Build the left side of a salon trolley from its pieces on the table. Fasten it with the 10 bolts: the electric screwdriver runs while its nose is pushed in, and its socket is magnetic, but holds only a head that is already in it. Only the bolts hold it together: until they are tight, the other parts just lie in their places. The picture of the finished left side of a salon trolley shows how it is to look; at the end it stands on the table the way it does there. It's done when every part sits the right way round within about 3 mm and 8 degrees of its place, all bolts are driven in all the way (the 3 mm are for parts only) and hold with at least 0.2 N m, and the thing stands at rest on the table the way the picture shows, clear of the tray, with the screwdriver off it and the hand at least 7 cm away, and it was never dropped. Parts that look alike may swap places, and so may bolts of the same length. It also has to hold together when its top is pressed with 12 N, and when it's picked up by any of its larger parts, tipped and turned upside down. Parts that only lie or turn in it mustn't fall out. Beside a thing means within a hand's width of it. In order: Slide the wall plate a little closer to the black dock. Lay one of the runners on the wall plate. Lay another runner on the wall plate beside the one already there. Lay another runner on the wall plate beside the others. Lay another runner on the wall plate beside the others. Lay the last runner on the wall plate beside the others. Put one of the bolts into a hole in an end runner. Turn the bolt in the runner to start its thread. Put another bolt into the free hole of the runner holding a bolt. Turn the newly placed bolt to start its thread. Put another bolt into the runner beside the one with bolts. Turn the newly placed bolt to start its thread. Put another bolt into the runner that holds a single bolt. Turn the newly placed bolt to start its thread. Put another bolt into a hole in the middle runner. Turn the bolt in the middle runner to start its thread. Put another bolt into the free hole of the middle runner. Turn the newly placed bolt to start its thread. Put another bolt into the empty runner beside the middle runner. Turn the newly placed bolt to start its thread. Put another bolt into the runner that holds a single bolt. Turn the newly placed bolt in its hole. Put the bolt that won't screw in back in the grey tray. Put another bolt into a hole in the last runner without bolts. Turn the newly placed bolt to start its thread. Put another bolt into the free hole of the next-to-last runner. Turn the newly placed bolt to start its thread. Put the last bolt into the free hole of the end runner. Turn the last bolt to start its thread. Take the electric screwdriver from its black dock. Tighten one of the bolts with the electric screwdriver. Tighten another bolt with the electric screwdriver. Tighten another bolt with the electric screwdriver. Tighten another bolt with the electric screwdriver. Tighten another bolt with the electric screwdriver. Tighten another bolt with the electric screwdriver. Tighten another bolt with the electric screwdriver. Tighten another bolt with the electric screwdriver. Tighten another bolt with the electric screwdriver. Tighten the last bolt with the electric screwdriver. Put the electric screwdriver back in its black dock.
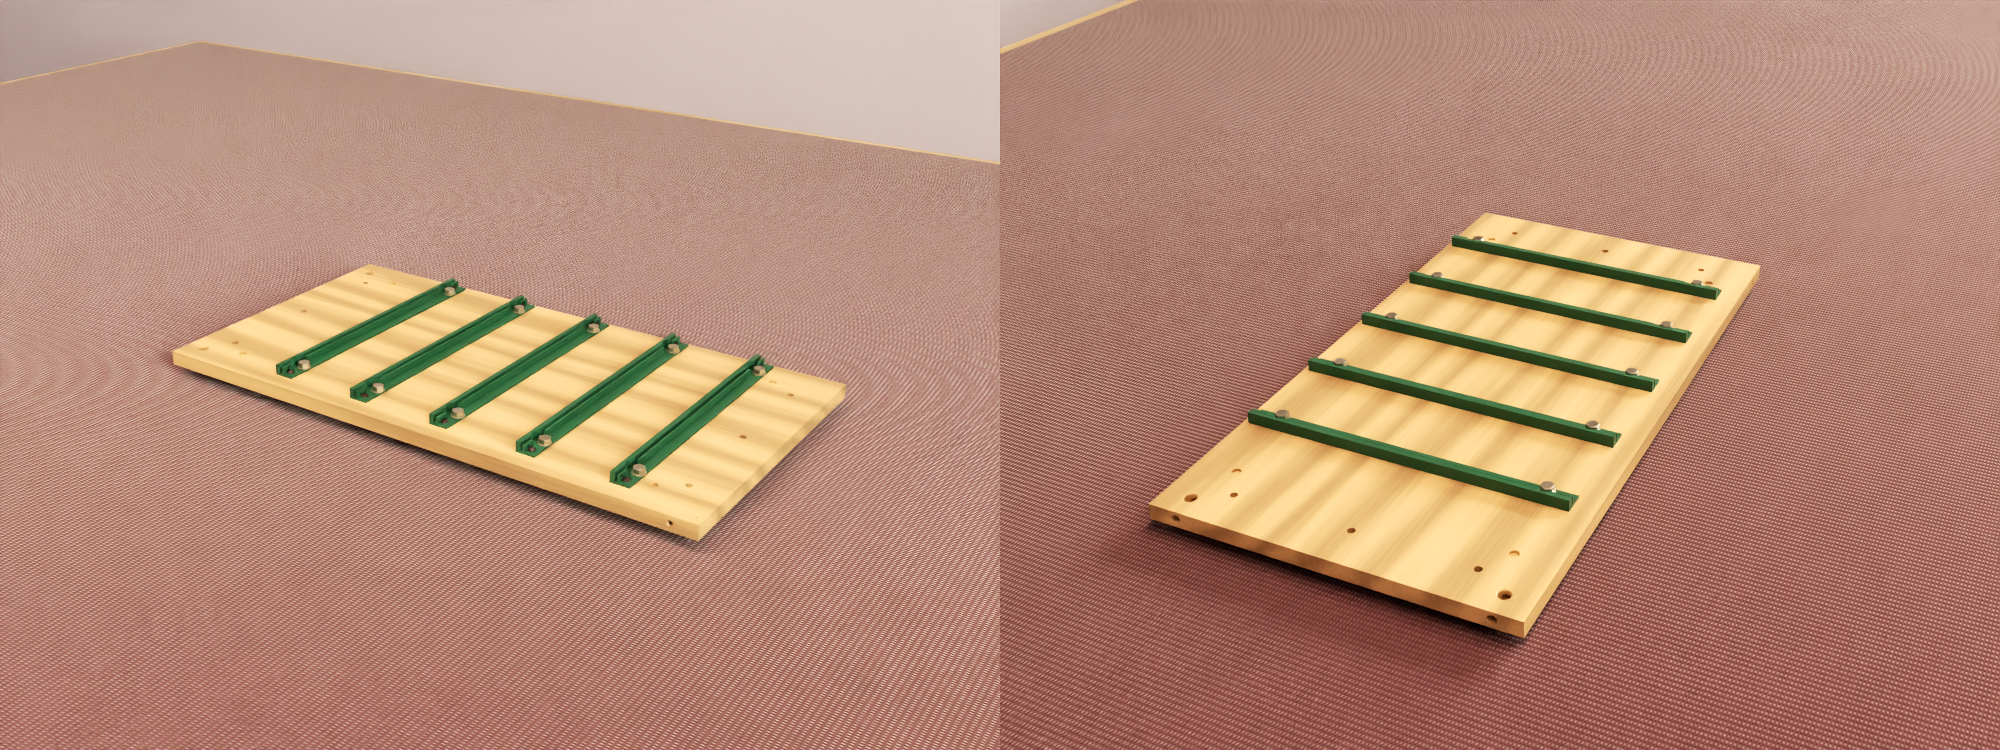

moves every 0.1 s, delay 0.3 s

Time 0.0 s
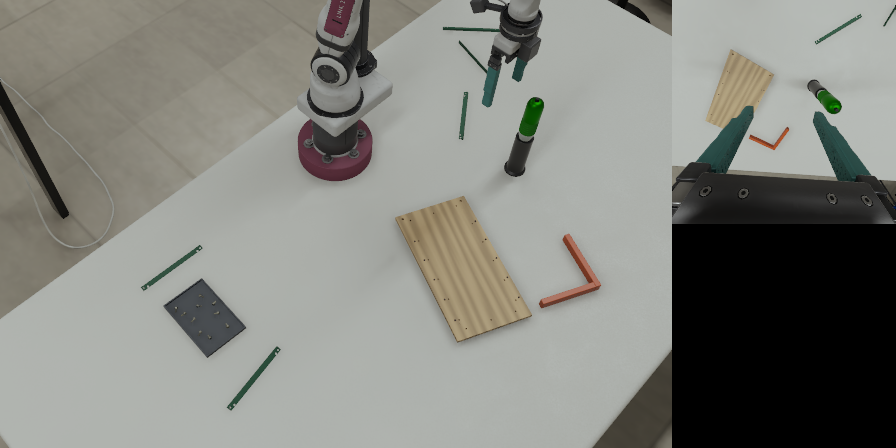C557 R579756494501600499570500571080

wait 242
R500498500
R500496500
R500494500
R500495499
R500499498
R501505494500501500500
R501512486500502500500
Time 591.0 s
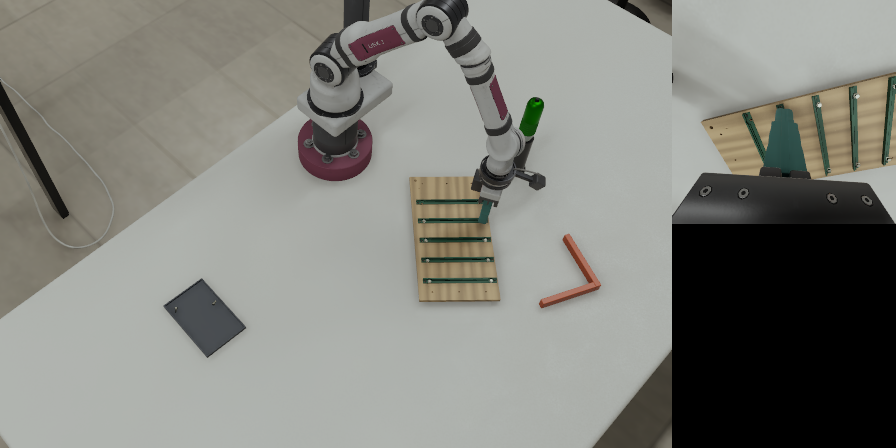C557 R581830470500600500456500410000

R500499500500459500500
R500499500500447499500
R500499500500443499500
R500499500500442500500
R500500500500442500500
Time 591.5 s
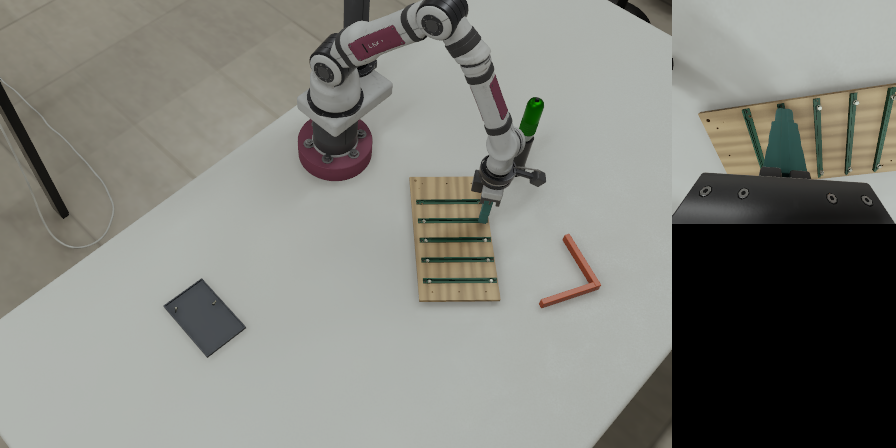C557 R581830471500600500487500401000

R500500500500442500500
R500500500500443500500
R500501500500443500500
R500501500500446500500
R500502500500465500500
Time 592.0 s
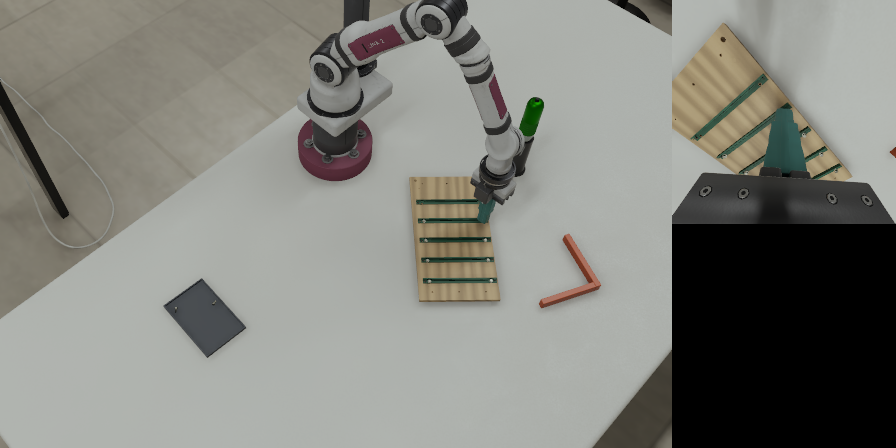C557 R581830471501600499585499448000

R500502500500490500500
R500502500500519500500
R500502500500541501500
R500502500500554501500
R500502500500558500500
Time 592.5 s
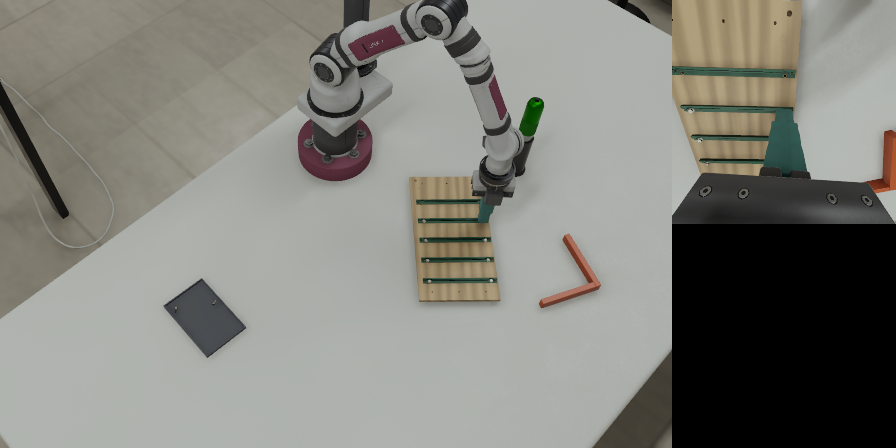C557 R581830471501600499599499486000

R500502500500558499500
R500502500500559500500
R500502500500559500500
R500502501500558500500
R500502501500558500500
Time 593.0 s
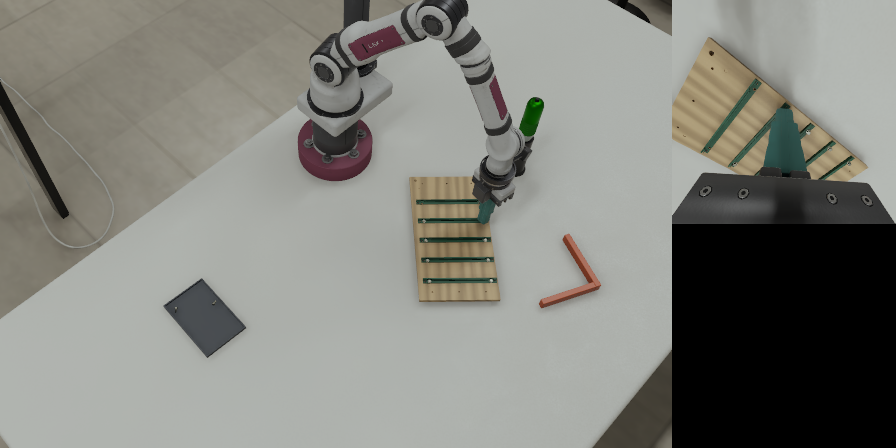C557 R581830471500600499551499414000

R500502500500554500500
R500501500500535500500
R499499500
R498496501
R496493502
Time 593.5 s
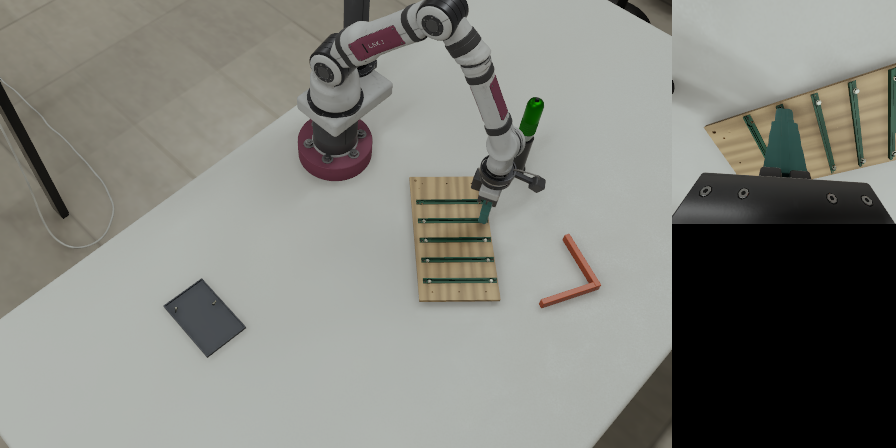C557 R581830470500600500452500412000

R494492504
R494494504
R496497503500500500500
hold
hold
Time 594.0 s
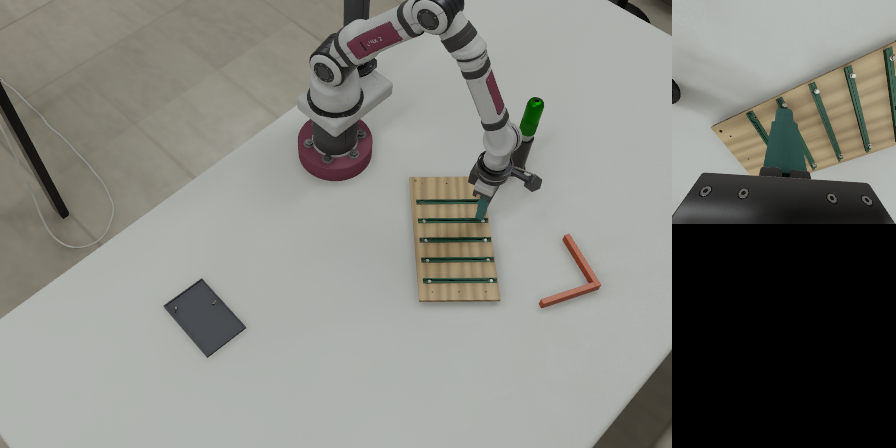C557 R579828472500600500450500413000

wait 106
R500500500500500500514
R501500499500500500511
hold
R503501498
R505501497
R506502496500499500500
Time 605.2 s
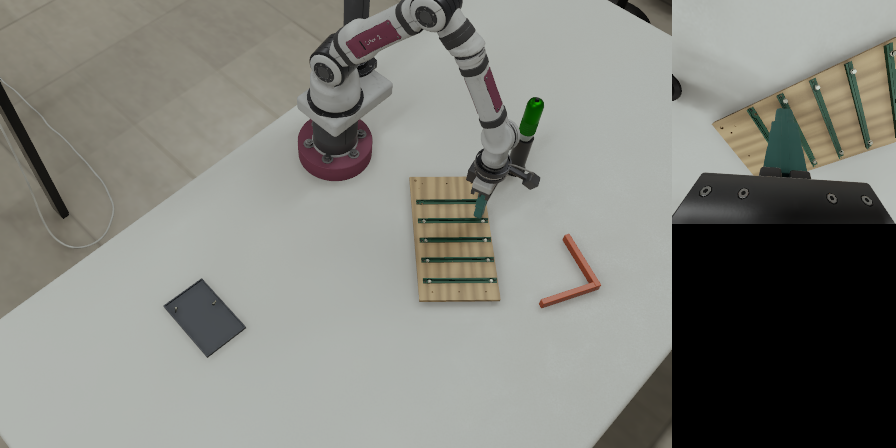C557 R579827472500600500450500413003

R505503496
R504502497
R502501499
hold
hold
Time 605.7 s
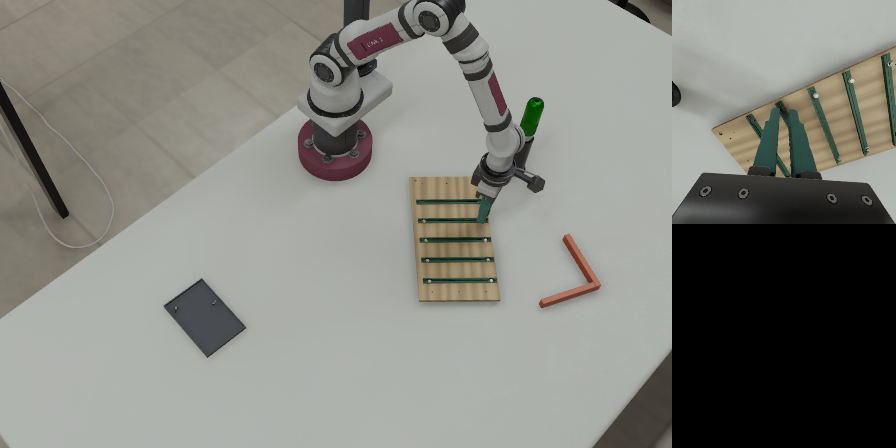C557 R581829470500600500451500413011

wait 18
R501503500
R501505500
R500505500
R500504500
R500503500
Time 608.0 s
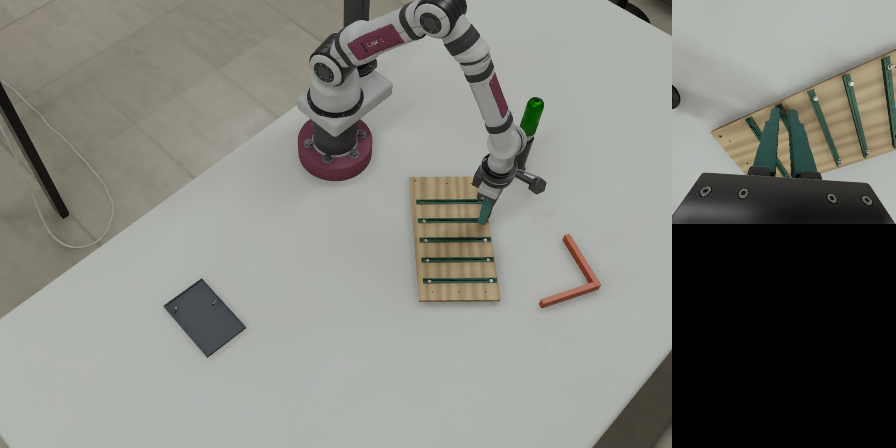C557 R582829470500600500451500413011

R500502500
hold
hold
R500500500500500500497
R500500500500500500497
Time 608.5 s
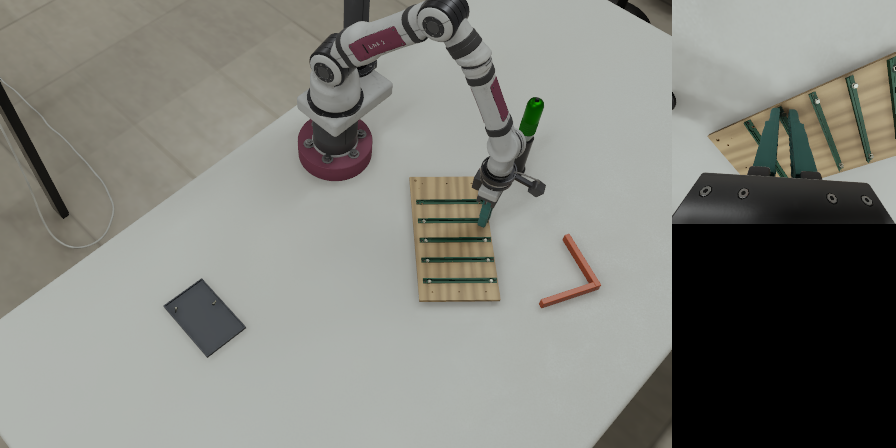C557 R582831470500600500451500413011

hold
R500500500500500500497
hold
hold
hold
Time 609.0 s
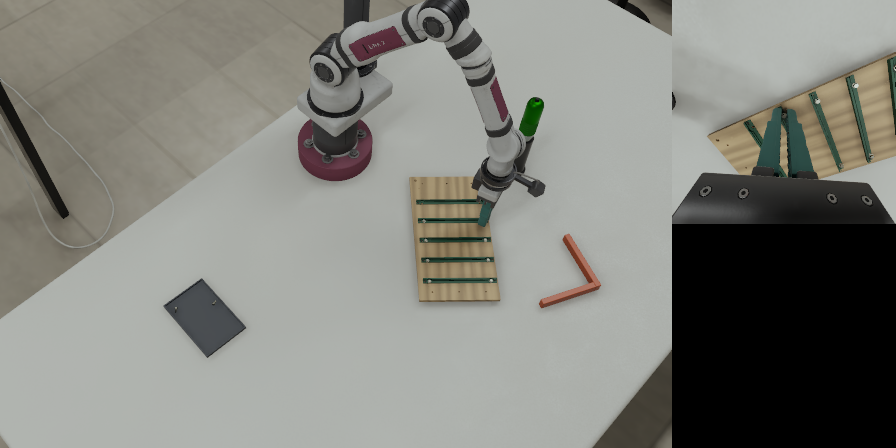C557 R582831470500600500451500413005

hold
R500500500500500500504
hold
hold
hold
hold
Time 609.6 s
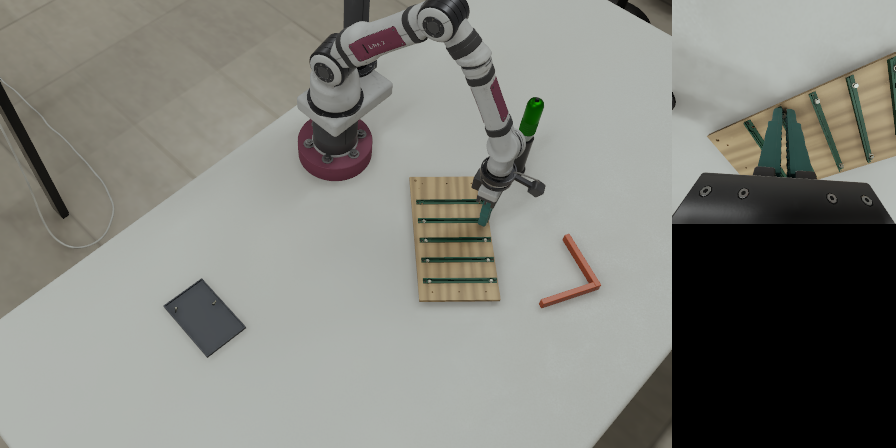C557 R582831470500600500451500413005

hold
hold
hold
hold
hold
hold
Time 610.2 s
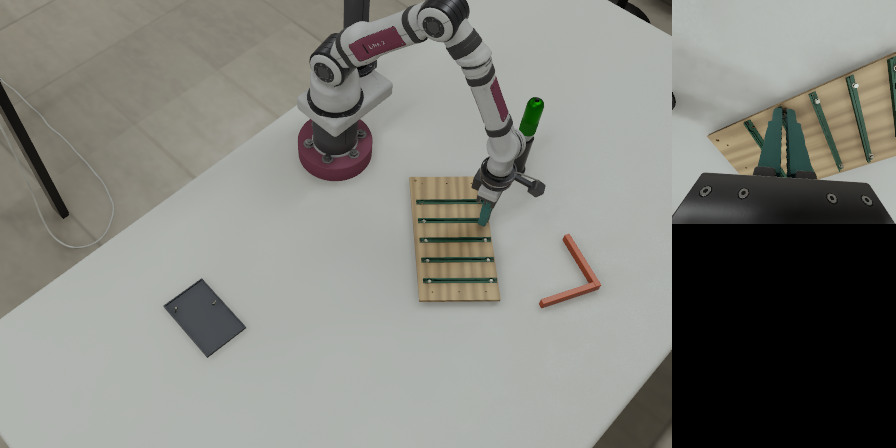C557 R582831470500600500451500413005

hold
R500500500500499500500
R500500500500493500500
R500500500500486500500
R500500500500479500500
R500500500500474500500
R500500500500471500500
R500500499500470500500
R500500499500469500500
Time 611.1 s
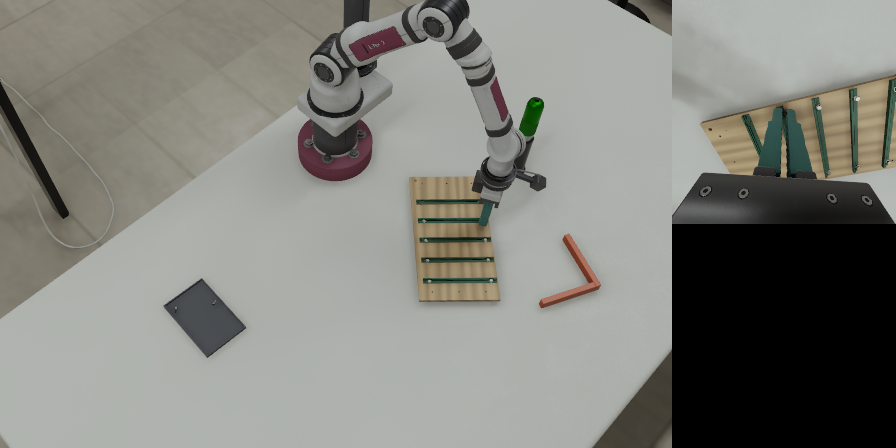C557 R582831470500600500473500404005

R500499500500469500500
R500499500499471500500
R500499500500475500500
R500497500500481500500
R500496499500487500500
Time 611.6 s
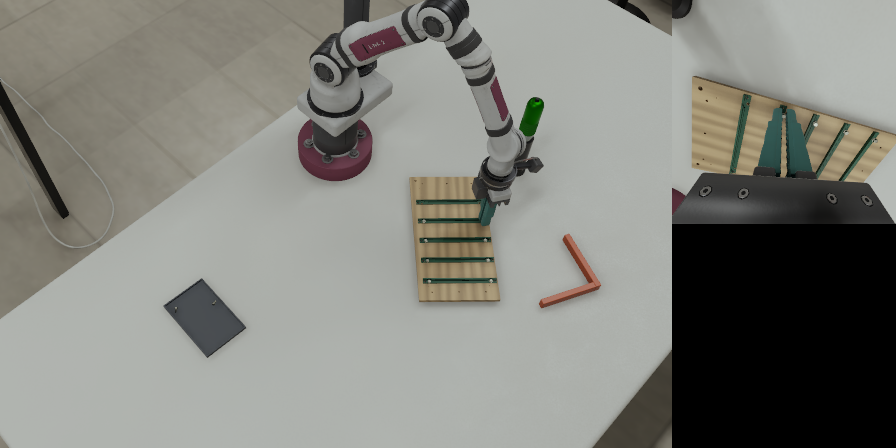C557 R582831471500600499532499405005

R500494500500493500500
R500492500
R500494500
hold
hold
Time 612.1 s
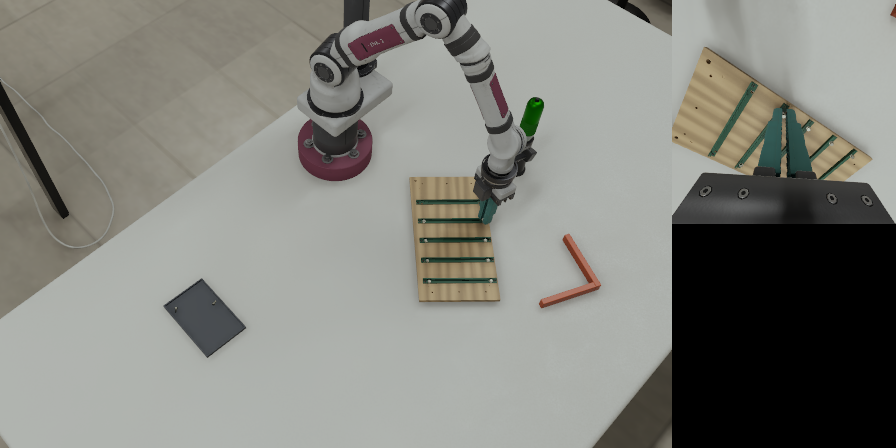C557 R582828471500600499551499414005

R500500500
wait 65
R500499500
R500498500
R500496500
R498494500
R495493498
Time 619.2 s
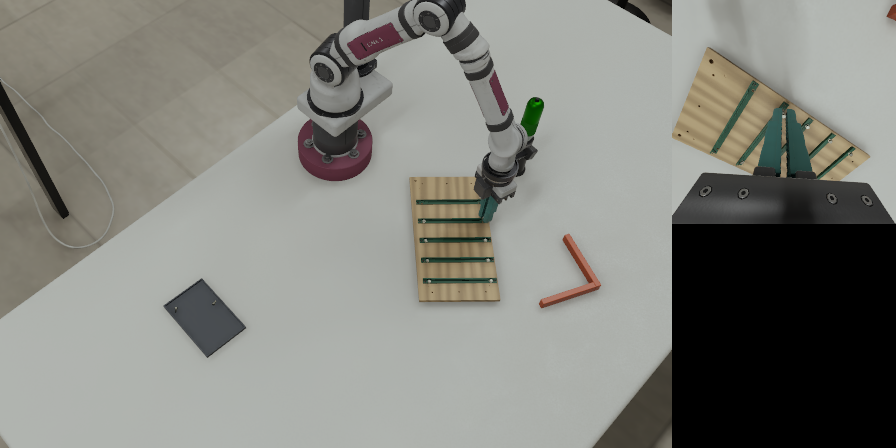C557 R582827470500600499551499414005

R488496494500502501500
R479499489499504502500
R467500484499507502500
R458499482499508503500
R453499481498509504500
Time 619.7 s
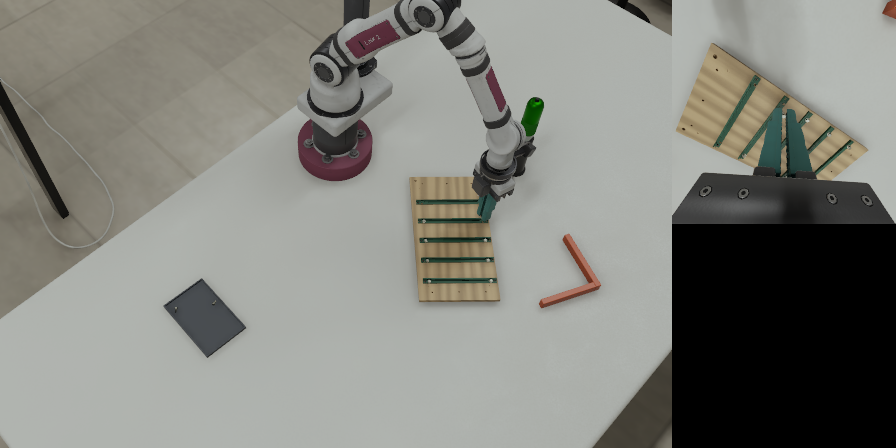C557 R579825469500600499550499414005

R452499481498509505500
R451500480498509505500
R450500479498509504500
R450500479498510504500
R451500478499510505500
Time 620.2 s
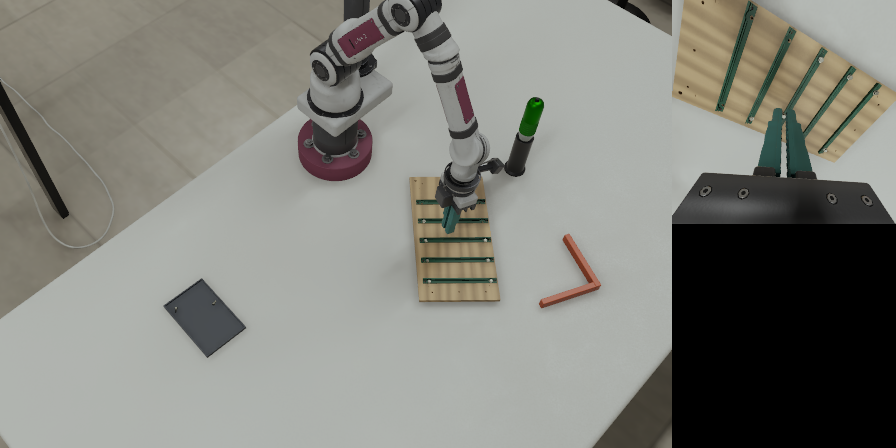C557 R556825460495600498536500407005

R452499476499509505500
R452499475498509505500
R452500475498509505500
R453500474499509505500
R453500474499509505500
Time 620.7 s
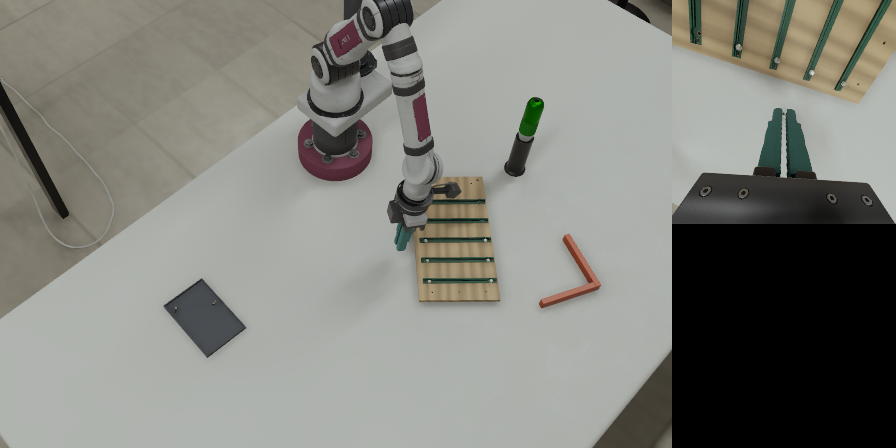C557 R531825448490599498520500402005

R453500474499510505500
R452500474499510505500
R453499475499509505500
R453499476499509505500
R452499476499509505500
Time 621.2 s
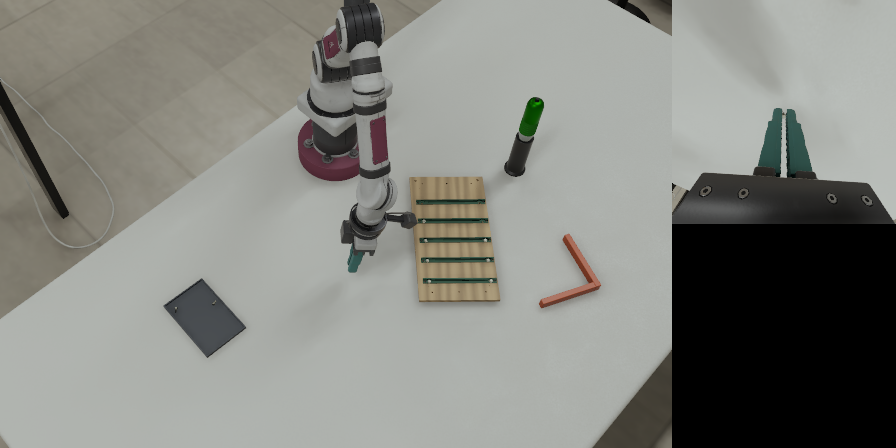C557 R506825435484599500503500400005

R451499478500509505500
R450499480500509505500
R450500481500509505500
R449500481500509505500
R448500483500509505500
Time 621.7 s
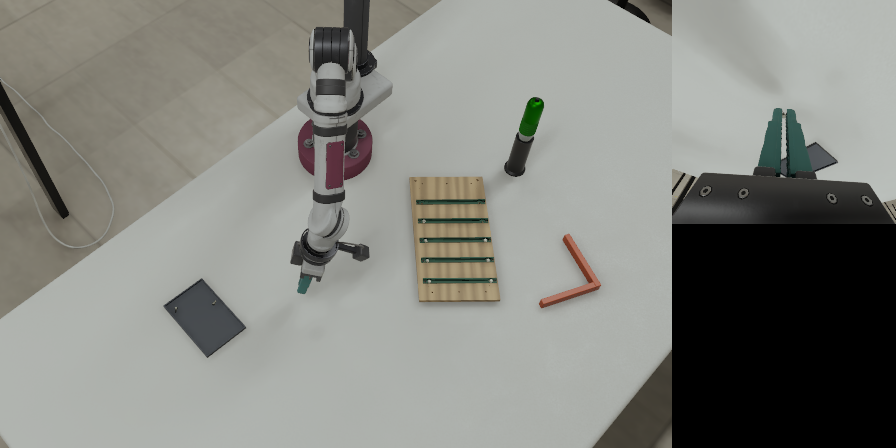C557 R481824424477597504487501401005

R448501485500509505500
R448501487500509505500
R450503489500509505500
R454508491500508504500
R462514493500506503500
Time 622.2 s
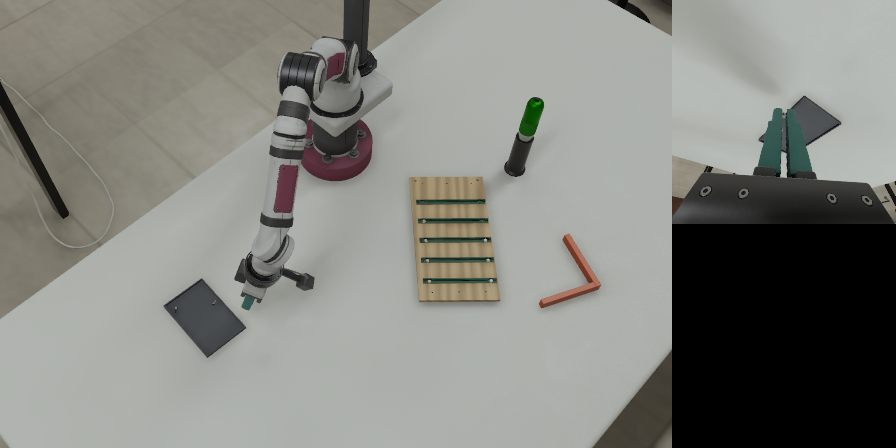C557 R455825415472596509470501405005

R474517495500504503500
R485517497500502502500
R493512498
R497507499
hold
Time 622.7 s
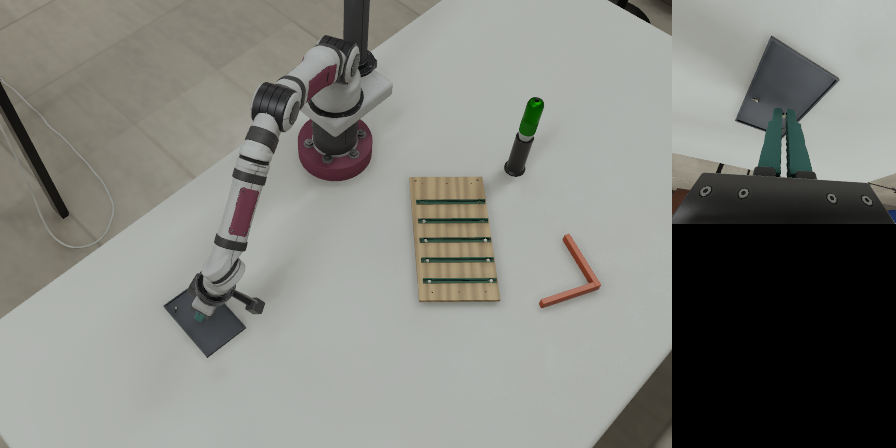C557 R436831412469594514459500409005

R500501500500500500514
R500500500500501500509
hold
hold
R500499500
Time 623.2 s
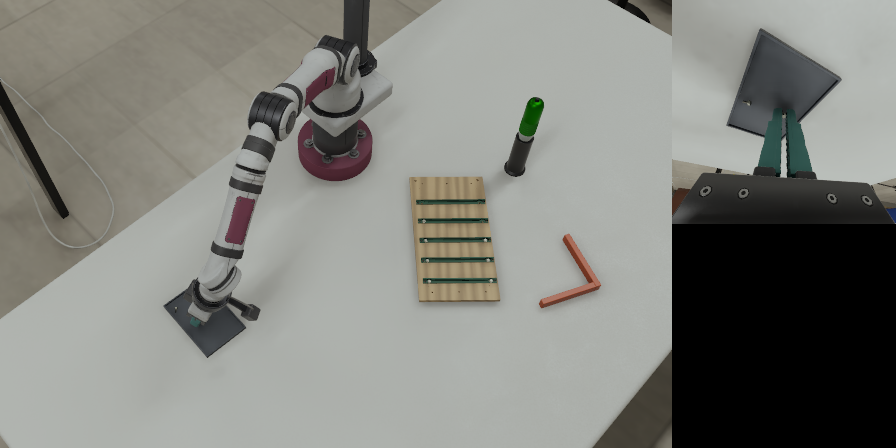C557 R434833412469594514459500409005

R500495500
R500491499
R500488499
R501489500
R501493501
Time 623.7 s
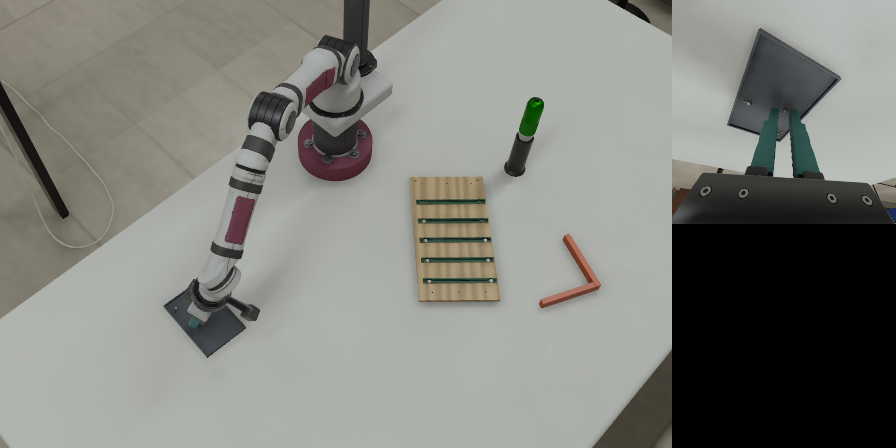C557 R434832412469594514458500409014

hold
hold
hold
hold
hold
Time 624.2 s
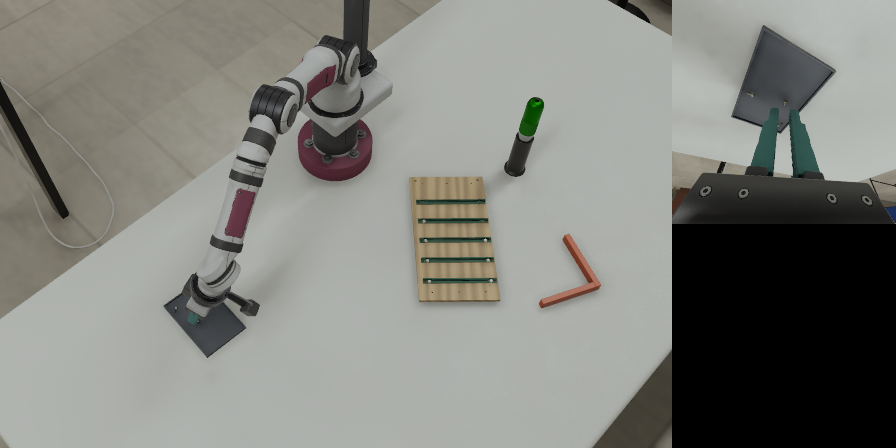C557 R435828411469594514458500409014

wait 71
R500500500500501500500
R500500499499504499500
R500500500499510498500
R500500501498517498497
R500500501497526497507
R501501501497532496500
R501502500496535496500
R501502501495537496500
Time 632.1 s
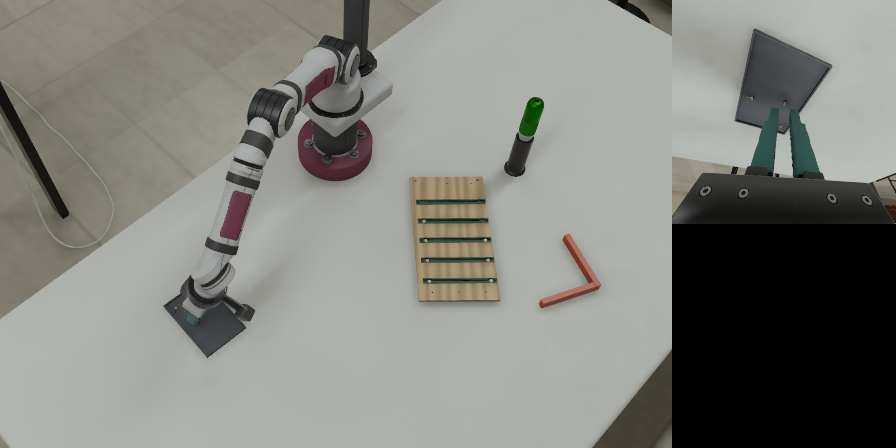C557 R435828411473595517446499416014

R501502501494537497500
R501502501494537498500
R501502501493537499500
R501502501493537500500
R502502501494536500500
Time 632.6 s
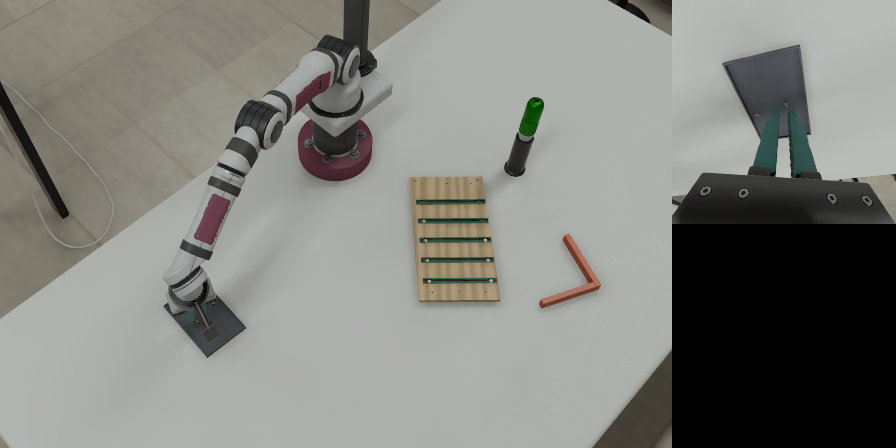C557 R435829412494598520404500471011

R501502501494534501500
R501502501495527501500
R501501501497521501500
R500500500498513501500
R500500500499506501500
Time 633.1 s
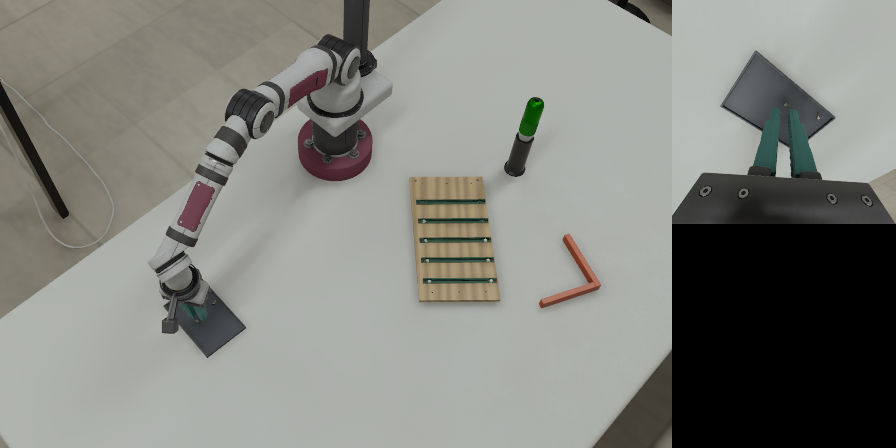C557 R435830412503600509406500534011

hold
hold
hold
hold
hold
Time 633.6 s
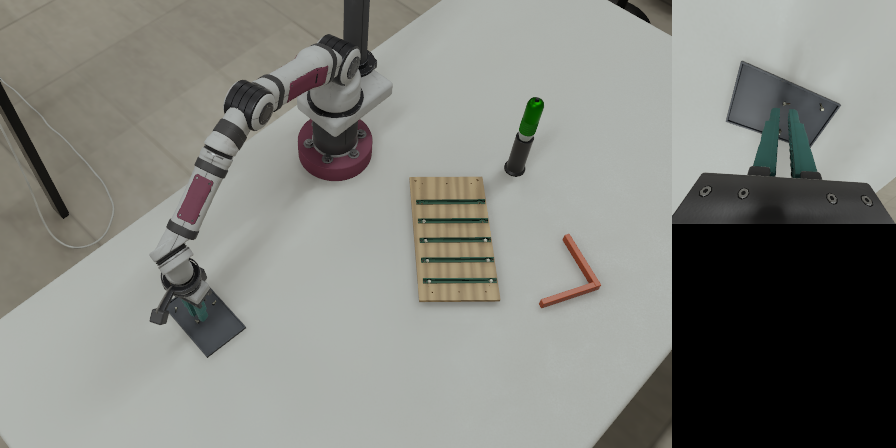C557 R435831412503600506413500549011

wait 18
R500499501
R502499503
R504498505500499500500
R506498508500498500500
R507499512500497500500
R509500515500496499500
R510500515500496499500
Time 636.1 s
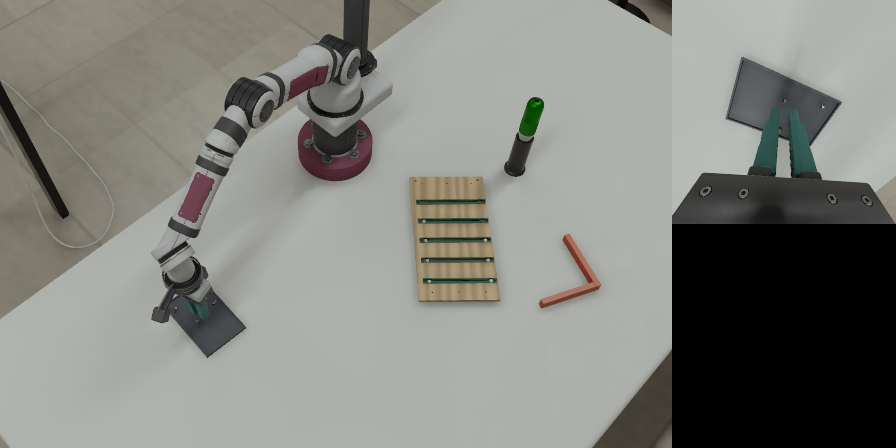C557 R436830414503600506412500548011

R509501514501497500500
R507502511501498500500
R505501508
R503501504500499500500
hold
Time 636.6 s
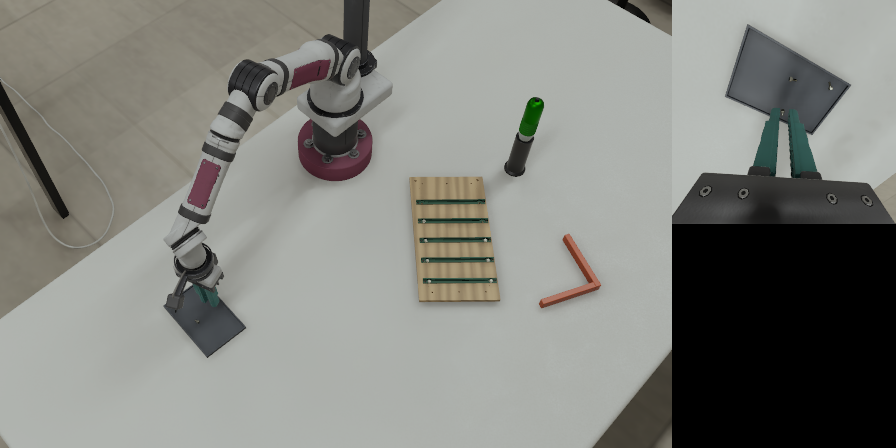C557 R441830421502600506410500543011

R501500501
hold
R500500500
hold
hold
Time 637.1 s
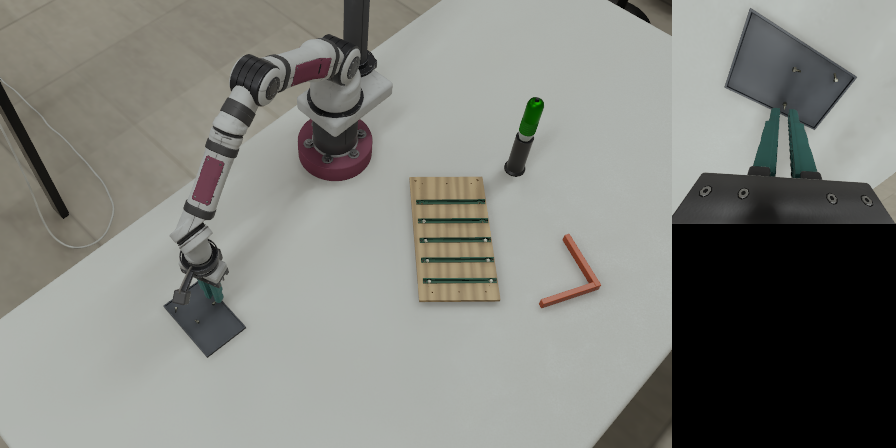C557 R442830423502600506409500542011

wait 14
R500500499
R499503497
R497505494
R496506492
R497507493
R498507495500500500500
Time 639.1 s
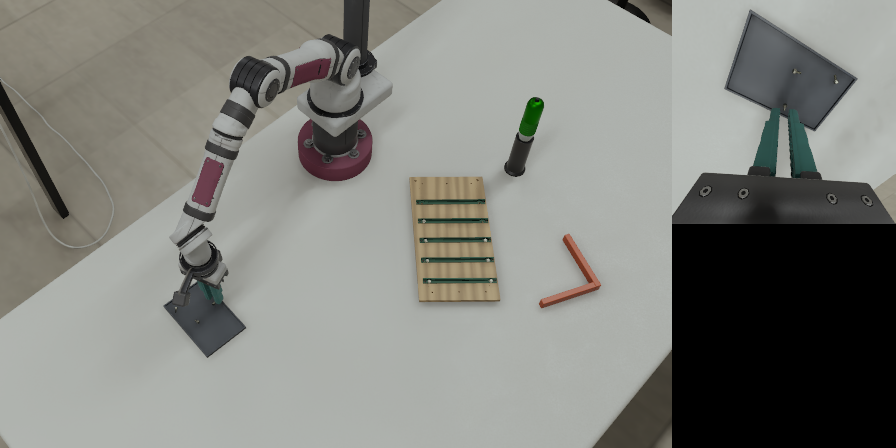C557 R442831422502600506409500542011

R499507498
R499505500
R500503500
R500502500
R500501500500500500489
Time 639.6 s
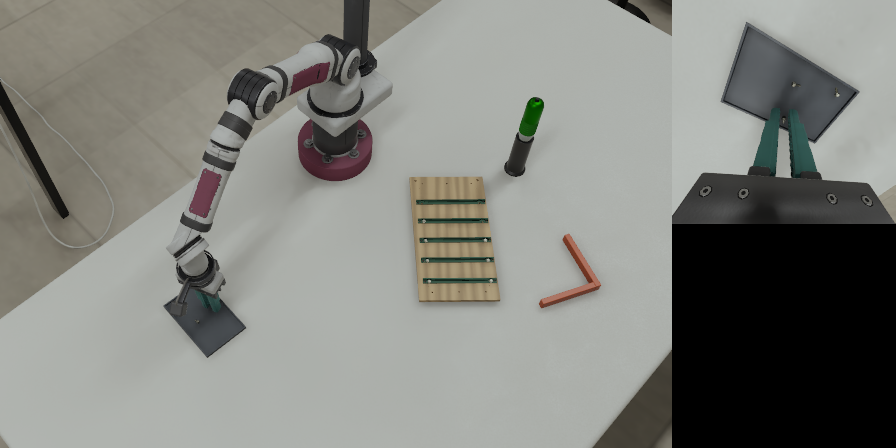C557 R440835419503600506409500542011

hold
hold
hold
hold
hold
hold
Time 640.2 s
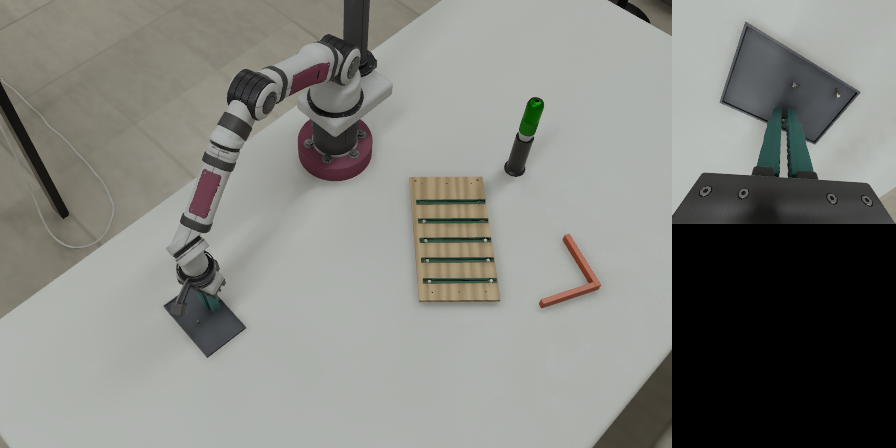C557 R440835419503600506409500542006

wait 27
R500499500
R501495501500499500500
R504487501499496501500
R507480501499492502500
R514478503501485502500
R521481505504479501500
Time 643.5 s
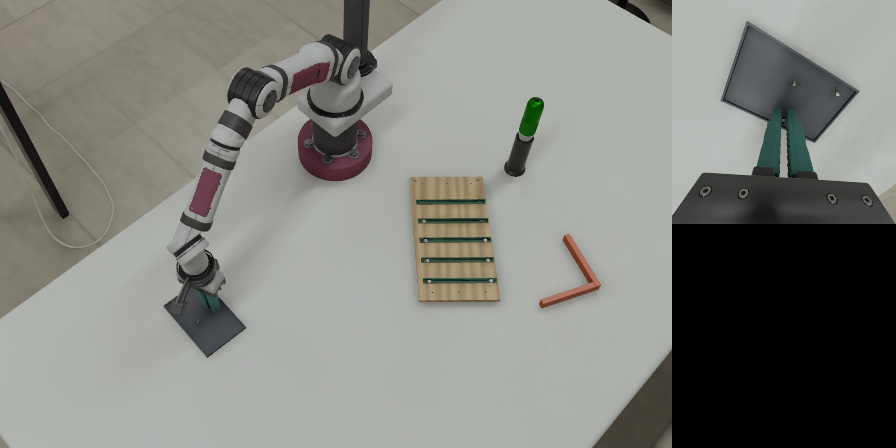C557 R441833419502600505408500540006

R525488506506473501500
R527495507507469501500
R529499509508467500500
R529500510509467500500
R529500509509467500500
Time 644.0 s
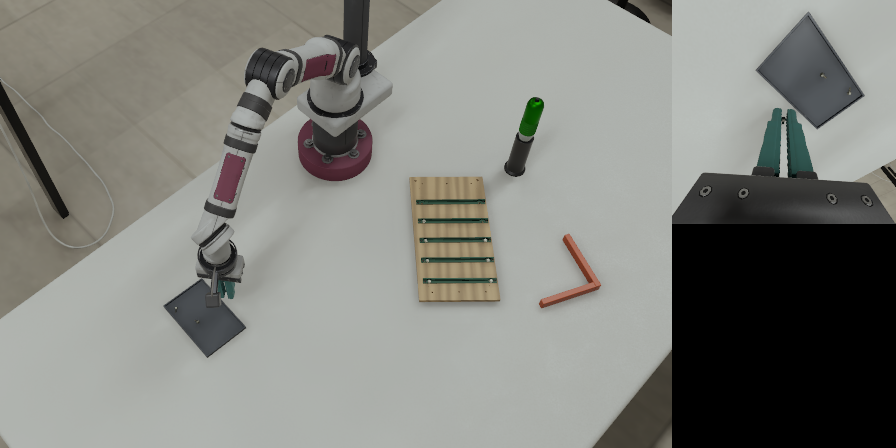C557 R452825422495599511400495500006

R529500509510467500500
R529500510510467500500
R529500511511467499500
R529500512511466499500
R528500512512466499500
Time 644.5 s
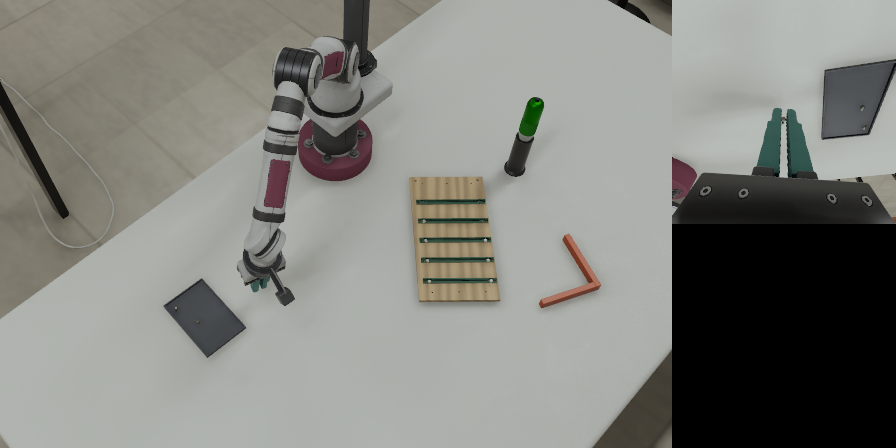C557 R468825427484596521419499442006

R528500513512465499500
R528500513513465500500
R528500514513465500500
R527500514514465500500
R527500514514465500500
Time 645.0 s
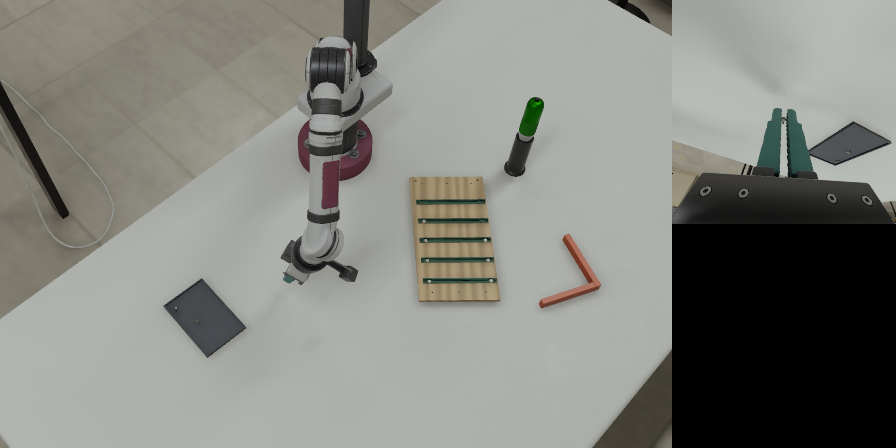C557 R481825433470592526463514408006

R527500514515464501500
R527500515516463502500
R526501515516464502500
R526501516517464503500
R526500517517463504500
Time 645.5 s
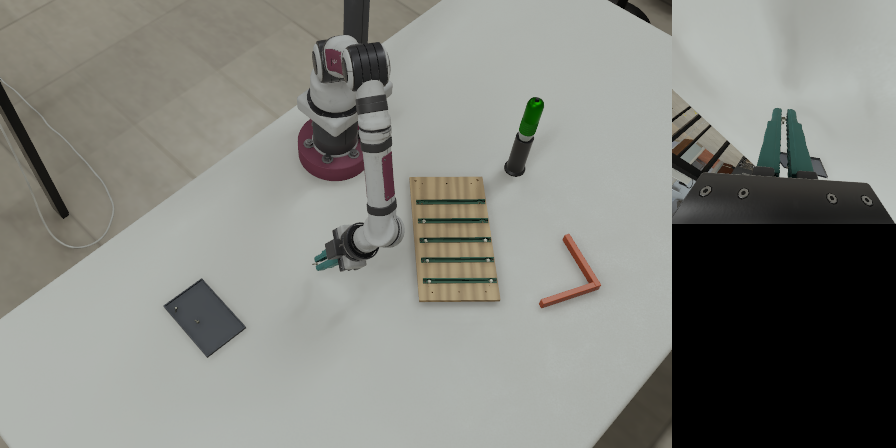C557 R497825441450584521531540414006

R526500517518462505500
R525500517518461506500
R525500517518462507500
R525501517518462508500
R525501517518461510500
